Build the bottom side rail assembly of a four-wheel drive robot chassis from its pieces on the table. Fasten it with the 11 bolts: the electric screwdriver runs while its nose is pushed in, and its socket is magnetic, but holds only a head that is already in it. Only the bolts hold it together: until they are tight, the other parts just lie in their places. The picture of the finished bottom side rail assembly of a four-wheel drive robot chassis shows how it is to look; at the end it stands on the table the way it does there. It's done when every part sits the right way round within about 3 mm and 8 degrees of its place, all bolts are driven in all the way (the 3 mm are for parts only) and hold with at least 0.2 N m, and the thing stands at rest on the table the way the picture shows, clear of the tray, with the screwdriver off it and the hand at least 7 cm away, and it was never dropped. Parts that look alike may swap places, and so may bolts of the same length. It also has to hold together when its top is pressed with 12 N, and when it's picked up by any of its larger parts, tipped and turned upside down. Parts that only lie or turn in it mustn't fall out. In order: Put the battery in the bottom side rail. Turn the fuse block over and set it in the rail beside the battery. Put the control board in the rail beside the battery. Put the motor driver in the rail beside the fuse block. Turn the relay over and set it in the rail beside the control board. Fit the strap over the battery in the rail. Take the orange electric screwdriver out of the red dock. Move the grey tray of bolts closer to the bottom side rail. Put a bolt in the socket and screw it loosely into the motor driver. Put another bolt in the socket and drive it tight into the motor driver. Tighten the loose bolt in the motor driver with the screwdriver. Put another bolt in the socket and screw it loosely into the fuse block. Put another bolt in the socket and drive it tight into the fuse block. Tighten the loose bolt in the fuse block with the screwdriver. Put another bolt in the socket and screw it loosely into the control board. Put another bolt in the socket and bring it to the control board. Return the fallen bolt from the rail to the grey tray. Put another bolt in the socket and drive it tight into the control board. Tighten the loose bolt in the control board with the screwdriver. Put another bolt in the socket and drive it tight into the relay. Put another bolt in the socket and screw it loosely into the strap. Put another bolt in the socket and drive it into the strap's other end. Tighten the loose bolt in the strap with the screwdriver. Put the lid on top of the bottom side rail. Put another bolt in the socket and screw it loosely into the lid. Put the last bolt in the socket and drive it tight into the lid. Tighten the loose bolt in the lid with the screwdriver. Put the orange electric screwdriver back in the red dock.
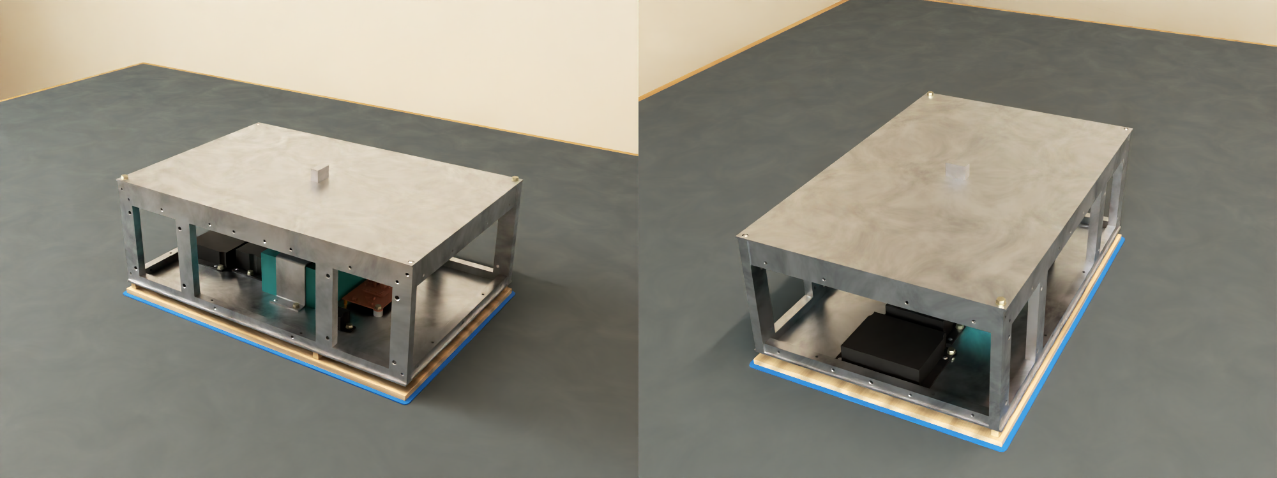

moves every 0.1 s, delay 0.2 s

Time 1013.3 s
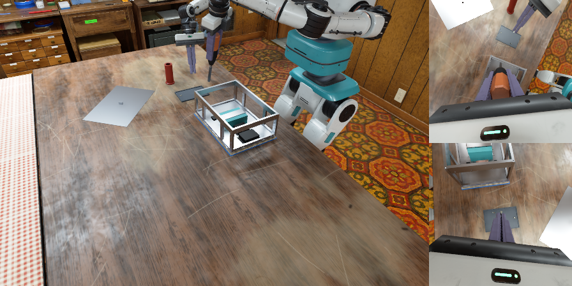C540 R473659570511587453403500478002e513593659 L494617523487596525552485584034e572573483

R502486497488496501500 L484494539512500506500
R502491498493497501500 L486494532510500504500
R501496499 L490495522507500503500
R500499500499500500500 L495497514504500503500
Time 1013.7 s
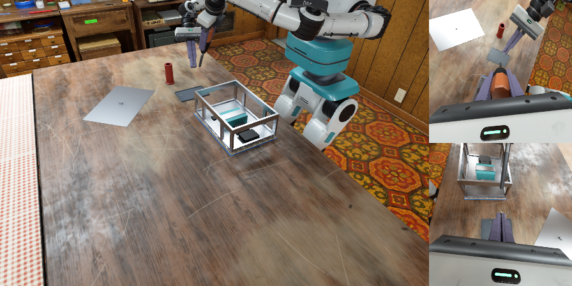C540 R474651568513575435405491471002e517595666 L487614541479589542554475580034e569576487

L498498507
hold
L501499500501500500500
hold
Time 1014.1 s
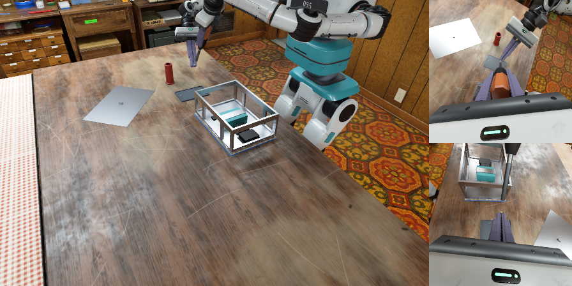C540 R474650568513574434405490470002e518595667 L485613546477586546555472579034e568577489

hold
hold
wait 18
L500499500500499500500
L499501502501497499500
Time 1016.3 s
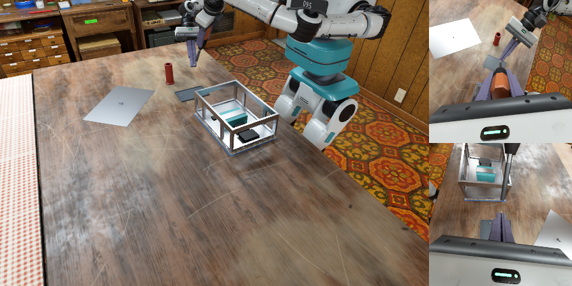C540 R474650568513574434405490470002e518595667 L485613546477585547555472579034e568578489

L497504504502495497500
L496509506503491494500
L495511508503487493500
L496509507503488495500
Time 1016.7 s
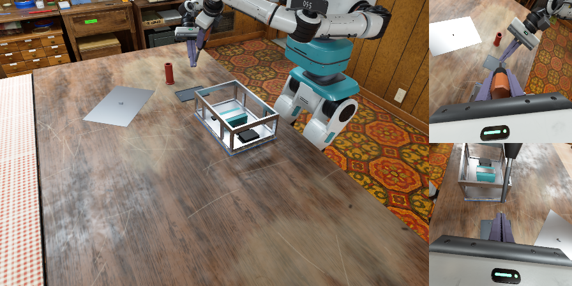C540 R474650568513574434405490470002e518595667 L484616548477585547547467582034e568579490

L497505505502492496500
R501499500 L499502502
hold
hold
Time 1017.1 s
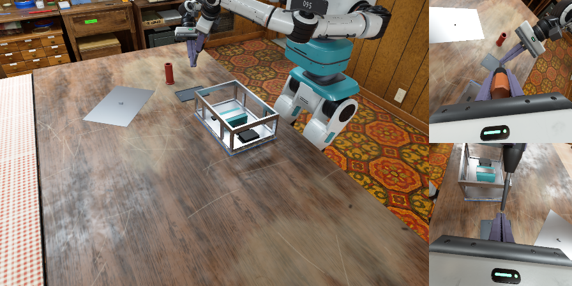C540 R474650568513574434405490470002e518595667 L482619550477585547534462586034e567580492

hold
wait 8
L500500501
L500501502500502501500
L500502501498508505500
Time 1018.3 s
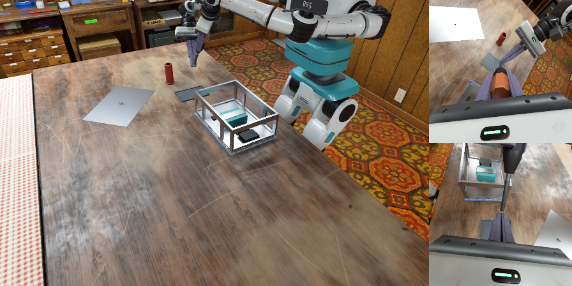C540 R474650568513574434405490470002e518595667 L482619550477585547534462586034e567580492

L500501500498508505500
L501500500503491495500
L501499500505482490500
L501499501499501501500
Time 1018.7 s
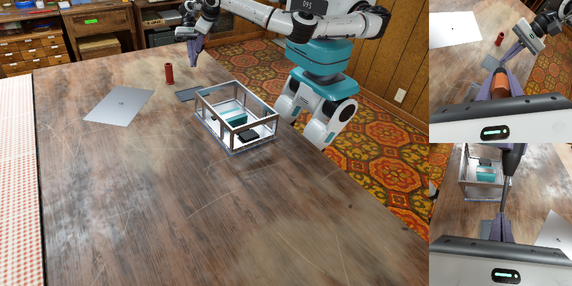C540 R474650568513574434405490470002e518595667 L482620550477585547541464584034e567581492

L500498501495515509500
L500498501500499499500
L499498500505485491500
L499499499500501501500
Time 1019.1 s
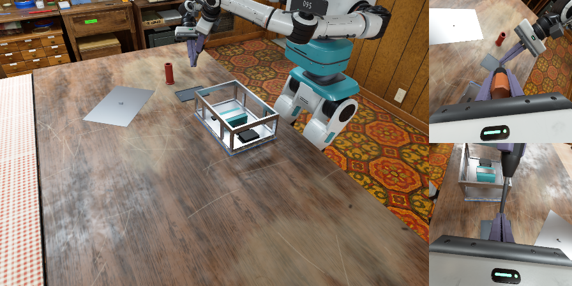C540 R474650568513574434405490470002e518595667 L482620551476585547540465585034e567581492

L499499499496515509500
L500499499501498500500
L501499500504485492500
L500499500499502502500
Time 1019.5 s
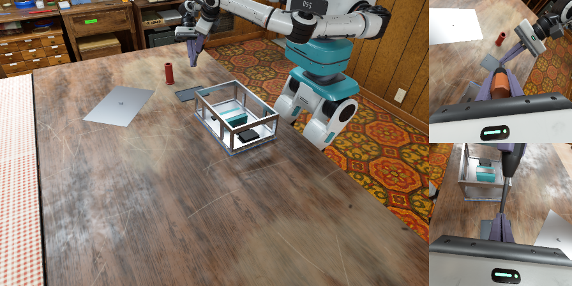C540 R474650568513574434405490470002e518595667 L482620551477585547540464584034e566580493

L500499500492526515500
L500499500490537521500
L501499500491532518500
L501499500497512507500
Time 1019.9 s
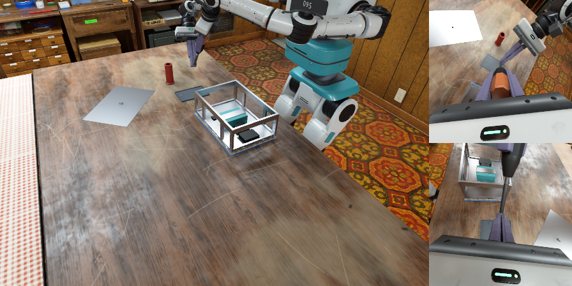C540 R474650568513574434405490470002e518595667 L482620551477585547547468582034e567581492

L500498500501496498500
L500498500502494497500
hold
hold
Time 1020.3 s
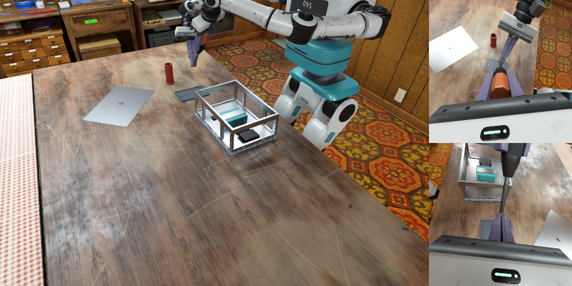C540 R474650568513574434405490470002e518595667 L482620551477585547568480570034e567581492

hold
R500500500
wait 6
R500501500500500500515
R500501500500500500508
hold
hold
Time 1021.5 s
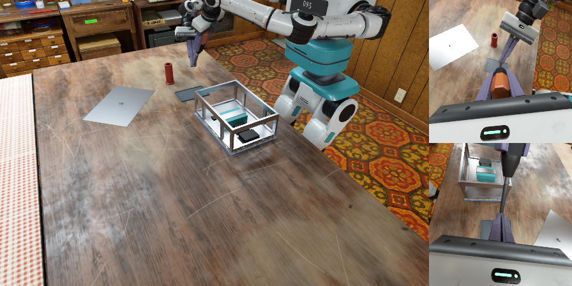C540 R474650568513574434405490470002e518595667 L482620551476585547567479572034e567581492

hold
hold
hold
hold
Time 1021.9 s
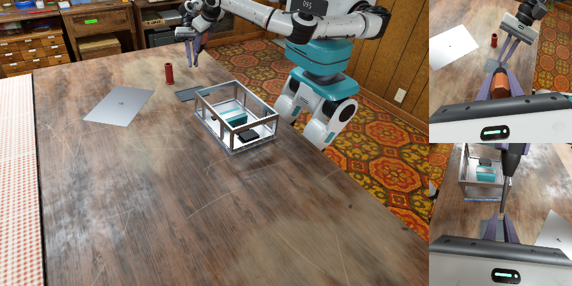C540 R474651568513574434405490470017e518595667 L482620551476585547567479572034e567581492

hold
hold
hold
hold
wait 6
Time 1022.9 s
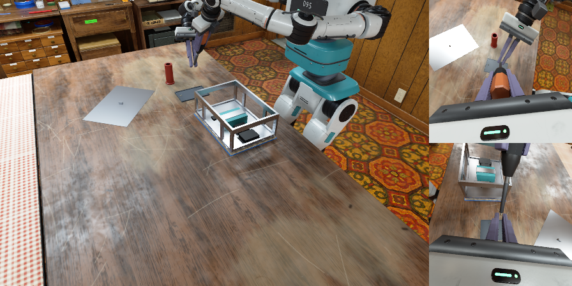C540 R474650568513574434405490470010e518595667 L482620551476585547567479572034e567581492

hold
hold
hold
hold
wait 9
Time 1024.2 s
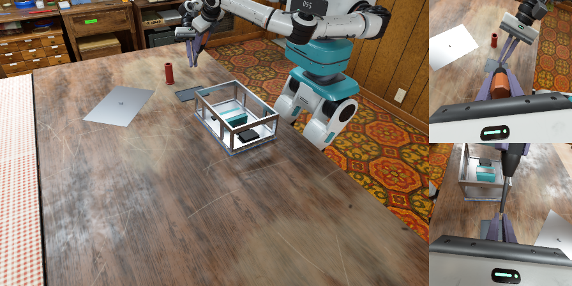C540 R474650568513574434405490470010e518595667 L482620551476585547567479572034e567581492

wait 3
R500498501 L501497498
R500496503 L502493496
R499492507501501500500 L509491491498500499500
R499488511503503499500 L519493485495499497500
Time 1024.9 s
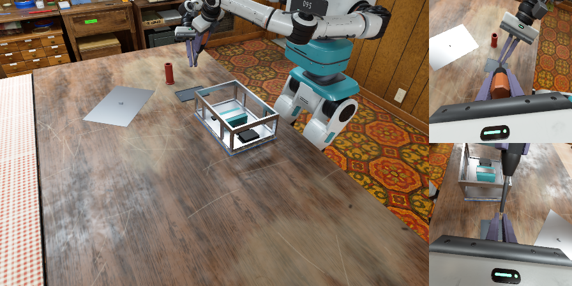C540 R474650568513574434405490470010e518595667 L482620550476585547567479572034e567581492

R500487514507510497500 L529497478492497495500
R502487515512518495500 L536501472490497493500
R504487516515524495500 L540502470489497492500
R504487517516528495500 L541502470488497491500
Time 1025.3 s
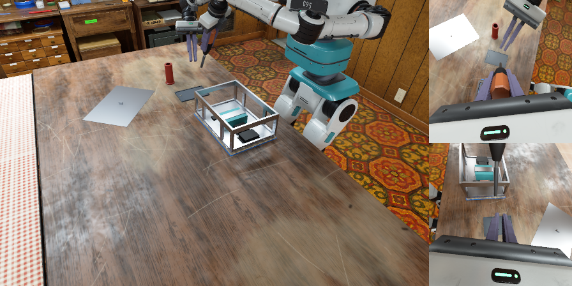C540 R474645573509579439402495480010e519592670 L492618543479590538563483575034e570578486

R504486517515530496500 L542500470488496491500
R504484518514530497500 L543498470487496492500
R504484518513530499500 L543499470487496492500
R504486517511529500500e498485495 L541500471487496492500
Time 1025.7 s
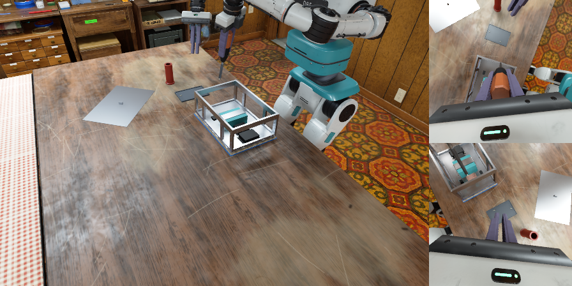C540 R476638582490591461404501527010e521584673 L512619528490598517557491582034e578573474

R503488515509526501500 L535507475489497493500
R502489512507522502500 L527516480492498495500
R502492508505515502500 L516525487495498496500
R501496505503509501500 L506533494
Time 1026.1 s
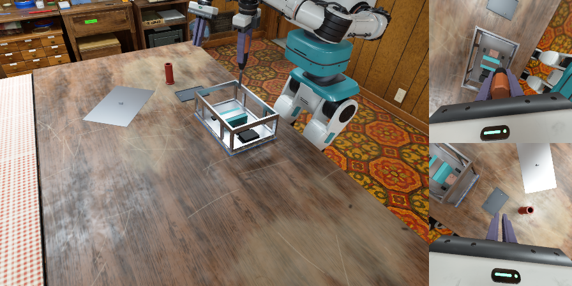C540 R477632588476595480421493562010e520579671 L527622517498600501552500585034e584571468

R500498503501505500500 L501537500
L501537501
L502534500
L501529500
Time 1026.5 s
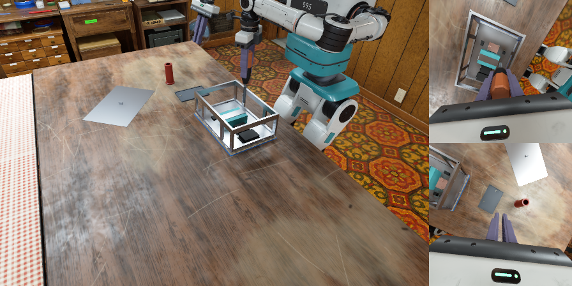C540 R477631590474595485428491568010e520578670 L528638516501600499552500586034e584579466

L501521500
L501513500
L500506500
hold
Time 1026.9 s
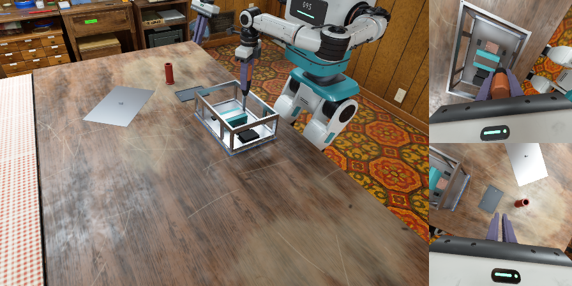C540 R477631589474595485427491568010e519578670 L529649516500600499552500586034e584584465

L500499500
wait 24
L500499500
L499500499
L498501499
L499501499
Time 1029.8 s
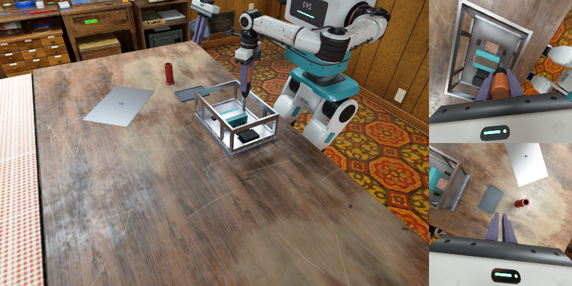C540 R477631589474595485427491568010e519578670 L529649516500600499552500586034e584585465

L500500500
hold
L500499500
L499499499
hold
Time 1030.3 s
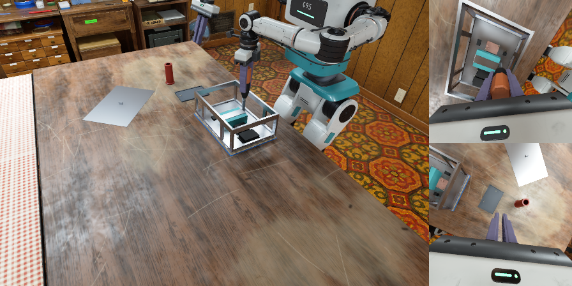C540 R477631589474595485427491568010e519578670 L528650515500600499552500586034e584585465

L501499499
L501499500499500501500
L501499500
hold
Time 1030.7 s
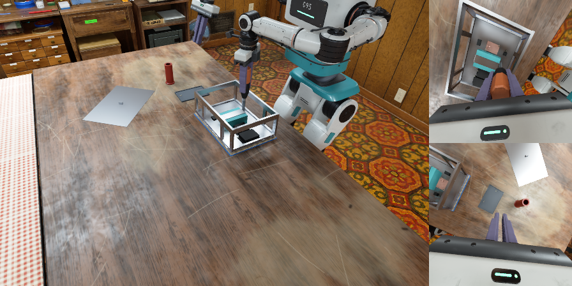C540 R477631589474595485427491568010e519578670 L528650515500600500552500586034e584585465

L500498500
L500499500
hold
L500500500
